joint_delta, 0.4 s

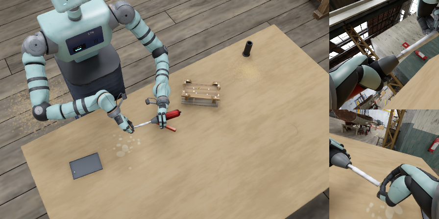R joints 66 34 -56 101 52 -86 126, 575 3 147, 16 47 -87, 96 -27 3, 0, tips 15 34 90, 16 45 91, 5 38 53. L joints 33 30 -24 93 2 -11 41, 646 125 157, 74 -38 -55, -50 23 -84, 0, tips 12 -35 102, 17 -39 103, 4 -34 101. Torso joints 218. Base. Camera 1260 -231 1492, -44 27 -86, 51 86 0

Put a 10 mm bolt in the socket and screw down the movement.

R500495499497497500500501t500504498i500497498m500499501 L501503498503503495502500t507479490i498523484m501502498 B500500500
